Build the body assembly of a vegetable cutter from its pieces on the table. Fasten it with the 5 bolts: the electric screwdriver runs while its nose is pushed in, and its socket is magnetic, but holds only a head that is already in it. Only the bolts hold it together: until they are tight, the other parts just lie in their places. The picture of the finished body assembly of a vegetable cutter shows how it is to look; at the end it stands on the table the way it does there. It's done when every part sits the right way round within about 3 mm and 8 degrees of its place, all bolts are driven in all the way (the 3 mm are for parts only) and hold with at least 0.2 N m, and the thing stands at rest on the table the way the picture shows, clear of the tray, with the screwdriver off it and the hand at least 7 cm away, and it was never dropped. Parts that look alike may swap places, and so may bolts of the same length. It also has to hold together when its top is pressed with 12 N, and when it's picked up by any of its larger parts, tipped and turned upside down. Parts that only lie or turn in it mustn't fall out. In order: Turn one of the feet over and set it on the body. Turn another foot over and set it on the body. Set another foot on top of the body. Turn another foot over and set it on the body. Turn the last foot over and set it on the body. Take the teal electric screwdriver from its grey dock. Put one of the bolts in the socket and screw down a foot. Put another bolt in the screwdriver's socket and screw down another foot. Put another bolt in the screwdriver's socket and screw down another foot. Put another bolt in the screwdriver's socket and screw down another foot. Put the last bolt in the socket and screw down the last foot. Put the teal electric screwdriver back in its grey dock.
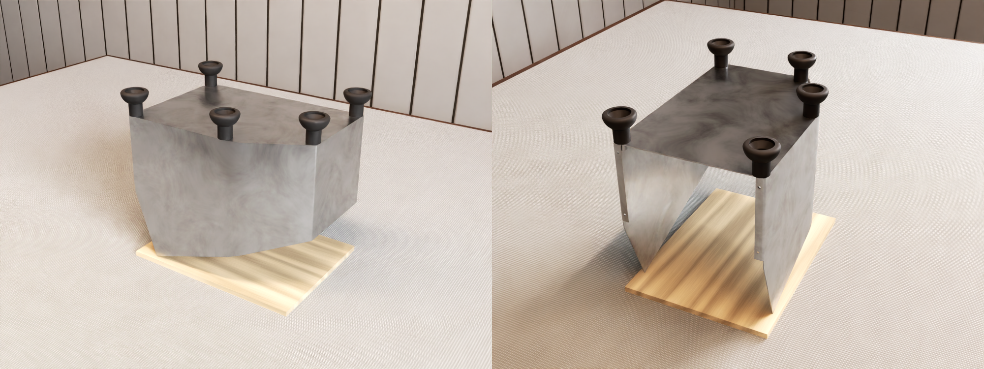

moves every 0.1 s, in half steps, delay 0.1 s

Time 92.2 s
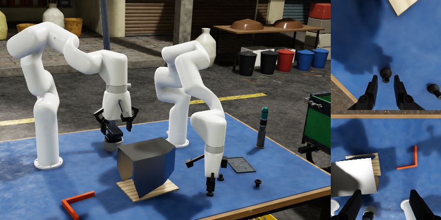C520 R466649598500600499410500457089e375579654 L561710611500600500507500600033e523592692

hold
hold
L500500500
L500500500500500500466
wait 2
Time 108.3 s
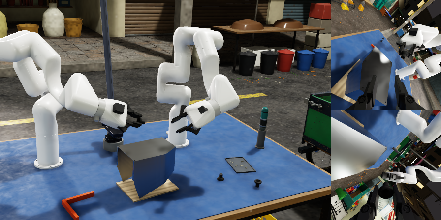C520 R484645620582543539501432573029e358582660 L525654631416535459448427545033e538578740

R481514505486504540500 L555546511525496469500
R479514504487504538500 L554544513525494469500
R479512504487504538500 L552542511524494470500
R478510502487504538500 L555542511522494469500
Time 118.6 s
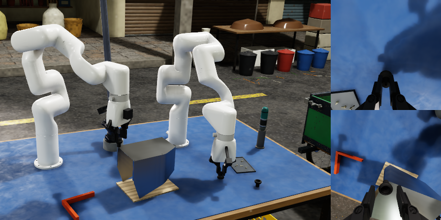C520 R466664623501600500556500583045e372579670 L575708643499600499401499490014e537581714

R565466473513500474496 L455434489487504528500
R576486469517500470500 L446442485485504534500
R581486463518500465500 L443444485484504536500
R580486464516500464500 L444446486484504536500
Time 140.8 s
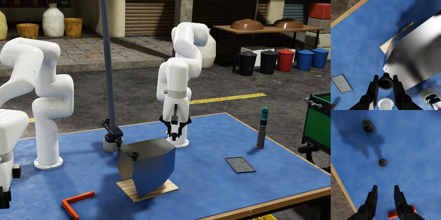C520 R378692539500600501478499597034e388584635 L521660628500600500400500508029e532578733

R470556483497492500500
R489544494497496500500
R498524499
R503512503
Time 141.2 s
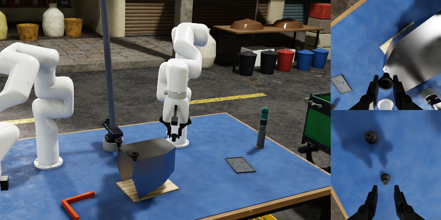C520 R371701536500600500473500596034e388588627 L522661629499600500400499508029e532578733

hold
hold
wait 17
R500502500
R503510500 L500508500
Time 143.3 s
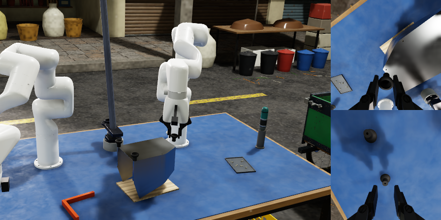C520 R372702536500600500473500596034e388588626 L522661629499600500400499508029e532578733

R503520500 L501516498
R504534501 L500526500
R502542501 L500526500
R503538503 L500522500
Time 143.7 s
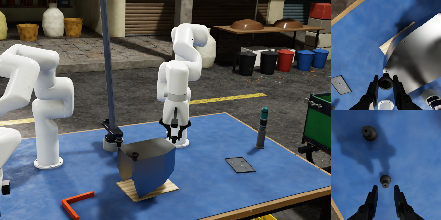C520 R372706536500600500473500596034e389590624 L522664629499600500400499508029e532578732

R503522500 L500514500
R501510498 L501506498
hold
hold
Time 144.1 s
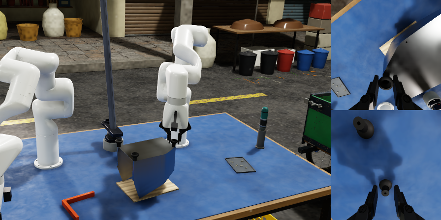C520 R373712536500600500473500596034e390592622 L522667628499600500400499508029e532578731

R500498500500500500466 L500502500500500500515
hold
hold
L500500500
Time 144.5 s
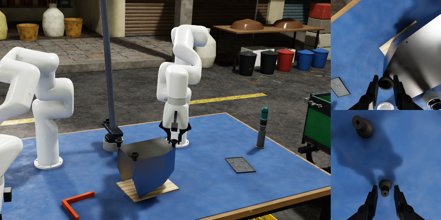C520 R373712536500600500473500596034e390592622 L522668628499600500400499508034e532578731

hold
hold
hold
hold
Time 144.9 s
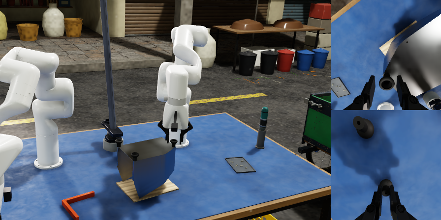C520 R373711536500600500473500596015e390591622 L522668629499600500400499508044e532578731

hold
hold
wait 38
R500498500 L500496500
R500488500 L500484500
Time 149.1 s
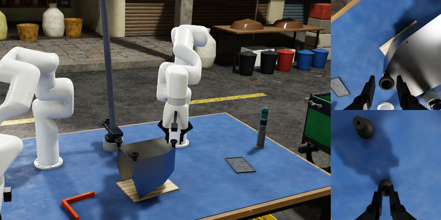C520 R373711536500600500473500596015e390591622 L522668629499600500400499508044e532578731

R503470503 L498468493499500502505
R514444508502502494500 L492448475495504509500
R531434522507504488500 L485444455492506517500
R551434539512506479500 L480456435487510526500
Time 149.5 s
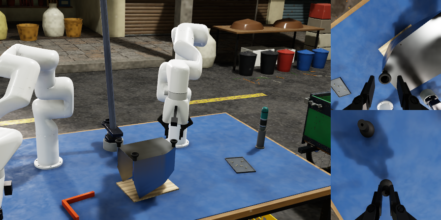C520 R374704538502600501474500596015e389589625 L520660625495600498401496510049e532578732

R571446552515506471500 L475478426483512530497
R580450557517506470500 L474486420481512533500
R584450558518508468500 L473486419481510533500
R586450559519508467500 L473488422479510532500
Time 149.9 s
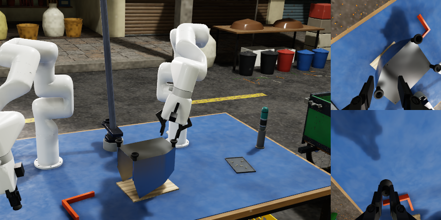C520 R389693548521597509477496597015e386584635 L515654610474596488405477519046e531579724

R586452562519508467500 L470490422478512534500
R586454562521506468500 L476490432476510532500
R586452562521506468500 L477490443476510532500
R585450563522506466500 L475488457474510533500
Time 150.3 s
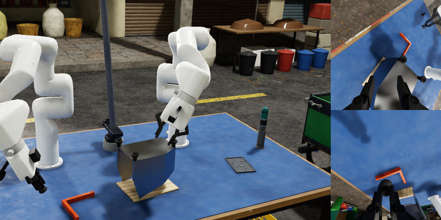C520 R406683560542589520481487597015e384581643 L510652596453585478414460531046e529581714

R585450561521506468500 L480488471475510531500
R585452563522506469500 L483490483476508532500
R588452563521506468500 L483486496474508533500
R585452561521506468500 L484486510475508531500
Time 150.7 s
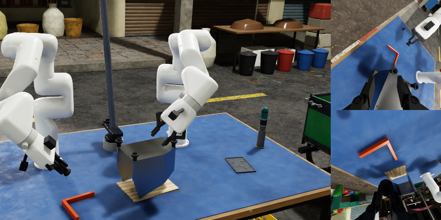C520 R423673573561574529482477596015e382579649 L506649590434568468426449544046e529582711

R585450561522504469500 L488484524473506530500
R583448559522504469500 L490486538475506531500
R585450563524504468500 L491484549473506530500
R582452561522506469500 L491482562473506530500
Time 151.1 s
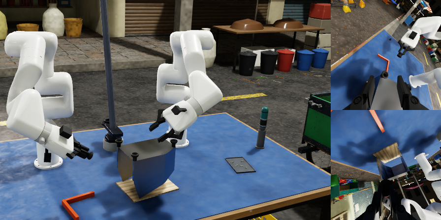C520 R440663585575555536479468592015e381578655 L503646596420546461440444557046e531581715

R584450562522504469500 L494484575473504530500
R582452558522504469500 L497486580473504530500
R582454561522502469500 L500486580473504530500
R583454559522502469500 L500488577475502528500
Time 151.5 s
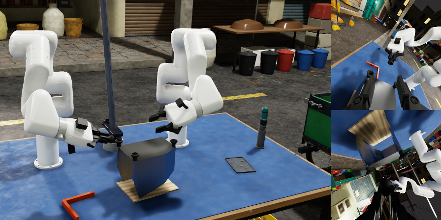C520 R457653598586531541474458587015e381578659 L502643611412521457453446570046e533579726

R582454558524502470500 L499490568478502524500e514498534
R579456558523502472500 L498494550485502516500
R579460561520502475500 L499496530491502511500
R572474551513502484500 L496498515
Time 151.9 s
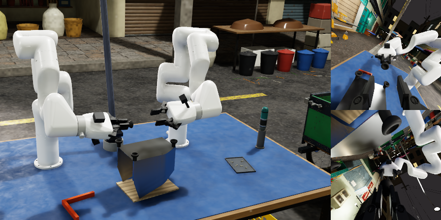C520 R474643610589507544465451580015e381578661 L502641623410502456461450577046e535578734

R565490537506502492500
R545498521
R527502511
R512500504
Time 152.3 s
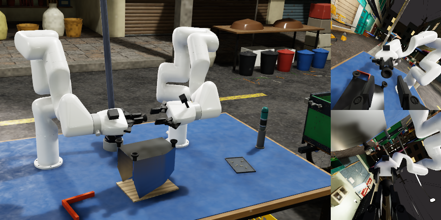C520 R486641617590500543463450578015e382578661 L502641624410500456462450578046e535578735

hold
hold
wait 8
L498500499
L491500498
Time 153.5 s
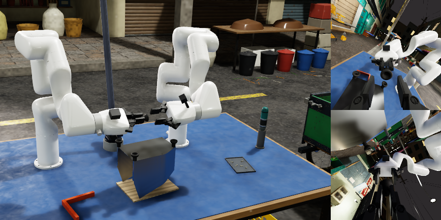C520 R487641617590501543463450578015e383578662 L502641624410500456462450578046e535578734

L481502495
L472502490
L470504486
L473500489
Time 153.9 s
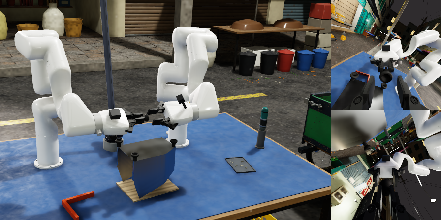C520 R487641617590501543463450578015e383578662 L498641623410500456462450578046e535578734

L481502492
hold
hold
L500500500500500500460
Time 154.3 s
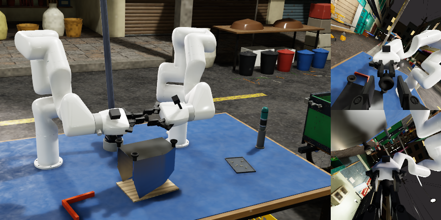C520 R487641617590501543463450578015e383578662 L494641621410500456462450578046e534578732

L500500500500500500460
L500500500500500500460
L500500500500500500460
L500500500500500500465
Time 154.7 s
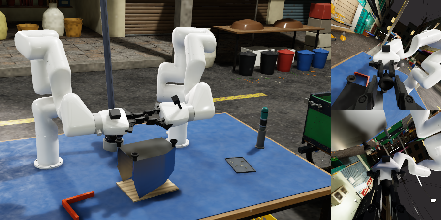C520 R487641617590501543463450578015e383578662 L494641621410500456462450578031e534578732

hold
hold
hold
hold
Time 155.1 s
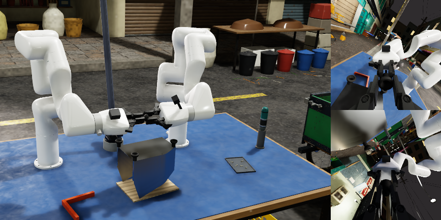C520 R487641617590501543463450578015e383578662 L494641621410500457462450578029e534578732

hold
hold
hold
L500500500
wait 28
R500500500500500500521
hold
hold
hold
hold
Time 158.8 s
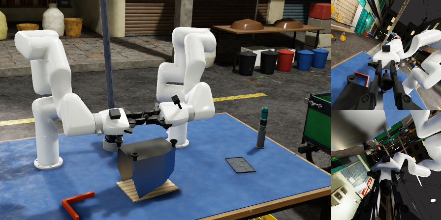C520 R487641617590501543463450578029e383578662 L494641621410500456462450578029e534578732

hold
R497500497 L505500504
R486500492 L515500507
R468502482 L521502512504500495500
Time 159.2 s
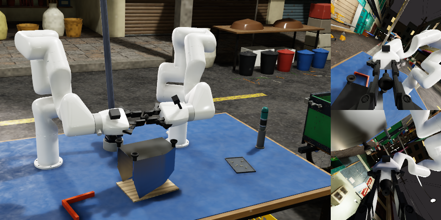C520 R486641617590501543463450578036e383578662 L495641622410500456462450578029e534578732

R445506469497500503500 L516506515510500485500
R427512457494500508503 L508508519517500475500
R414520444487500516503 L506510521522500469500
R411530441482498522503 L508510522522498466500
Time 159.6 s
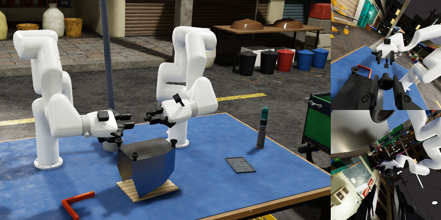C520 R475643610590505542465451580036e381578662 L498643625411514457457448574029e535578739

R409536437480498525503 L511510522522498466500
R412538440480496525495 L508512522522498466500
R412538434481498526500 L511510522523498465500
R415536434481496526500 L510510523523498465500
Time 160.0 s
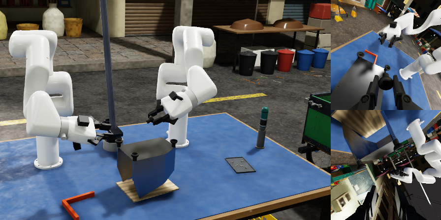C520 R456650598588525541472457586039e380578660 L500645630418540460444449565029e535579750

R412534434481496526500 L511508522522496466500
R411532438480496525500 L508510522522496466500
R410534440479496526500 L510510523522496466500
R408538439480496528500 L508510525523496465500
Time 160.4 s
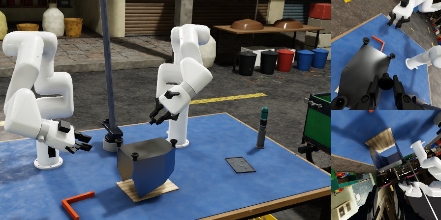C520 R438657585580545538477464591034e381578655 L502647634431564466430454555029e533581756

R411538438481496526500 L508510525522496466500
R412536437481496526500 L510508523520496465500
R409536434481496526500 L511512524520496465500
R411538436483496527500 L510510523520494465500
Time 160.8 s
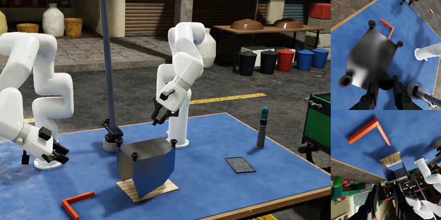C520 R420664573570564533481472594034e381579649 L504649639450583475419465547029e529582759

R411540436483494527500 L510510523522494464500
R415538437481494526500 L510508523520494465500
R412538434481494526500 L510510526520494465500
R412536431483494527500 L510512526520494465500
